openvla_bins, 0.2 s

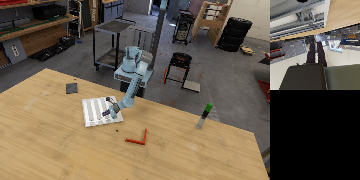R -225 173 1182, -89 46 7, 25 60 -76, 6. Base. Camera 1691, 12 -80 -58

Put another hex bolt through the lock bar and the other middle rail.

131 141 132 128 117 124 0 128 128 128
